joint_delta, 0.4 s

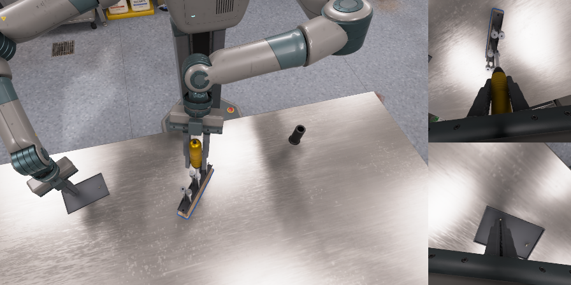R joints 67 74 -96 87 -95 61 165, 501 -599 16, 0 1 -100, -49 87 1, 2. L joints 98 -1 -99 94 -107 74 -101, 614 -170 268, 39 -14 -91, 34 94 0, 33. Torso joints 749. Camera 922 -217 922, -48 15 -87, 25 97 3

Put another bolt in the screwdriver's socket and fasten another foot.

R500500500499500501500498 L496498497498497498500467
